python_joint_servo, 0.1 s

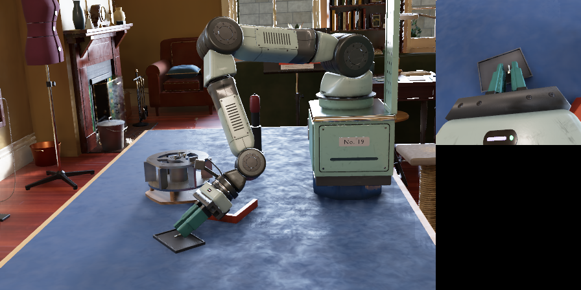R joints -21 75 28 113 16 -66 150, 415 338 22, 71 40 -57, 49 -87 0, 17. Camera 162 1527 528, 13 -96 -25, -99 -12 -5
arm.servo_j([-0.374, 1.315, 0.493, 1.981, 0.285, -1.150, 2.619])
arm.gripper.move(0.017)

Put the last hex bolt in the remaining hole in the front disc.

arm.servo_j([-0.373, 1.320, 0.491, 1.979, 0.280, -1.152, 2.621])
